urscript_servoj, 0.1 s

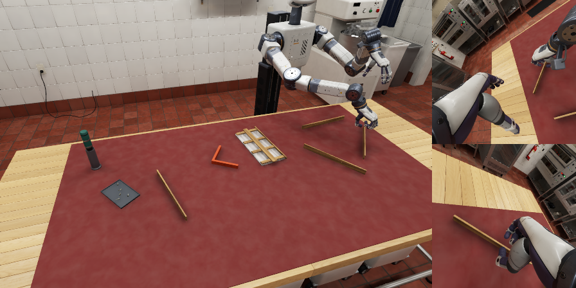R joints 70 13 -62 47 65 -57 -9, 755 -75 77, 0 -1 -100, 82 58 -1, 11, tips 17 28 106, 17 66 108, 7 43 74, -10 40 66, -21 39 60. L joints 63 10 -30 97 23 -113 34, 618 99 274, 0 0 -100, -100 0 0, 96, tips 15 12 123, 21 -106 124, 4 -106 125, -13 -107 122, -28 -104 102. Torso joints 630. Base. Camera 1377 -1331 833, -70 40 -59, 49 87 0
servoj([1.2261, 0.2332, -1.0774, 0.8221, 1.1418, -0.9862, -0.1497]) # right
rq_move(225) # right
set_thumb([0.017, 0.028, 0.106]) # right
set_index([0.017, 0.066, 0.108]) # right
set_middle([0.007, 0.043, 0.074]) # right
set_ring([-0.010, 0.040, 0.066]) # right
set_little([-0.021, 0.039, 0.060]) # right
servoj([1.0922, 0.1735, -0.5310, 1.6886, 0.3959, -1.9774, 0.5987]) # left
rq_move(0) # left
set_thumb([0.015, 0.012, 0.123]) # left
set_index([0.021, -0.106, 0.124]) # left
set_middle([0.004, -0.106, 0.125]) # left
set_ring([-0.013, -0.107, 0.122]) # left
set_little([-0.028, -0.104, 0.102]) # left
set_torso([0.630])
set_base([0.000, 0.000, 0.0000])

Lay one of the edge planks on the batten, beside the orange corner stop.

servoj([1.2215, 0.2453, -1.0742, 0.8379, 1.1442, -0.9854, -0.1476]) # right
set_thumb([0.017, 0.028, 0.107]) # right
set_index([0.017, 0.065, 0.108]) # right
servoj([1.0969, 0.1669, -0.5384, 1.6885, 0.3911, -1.9835, 0.6027]) # left
set_base([0.004, 0.016, 0.0172])
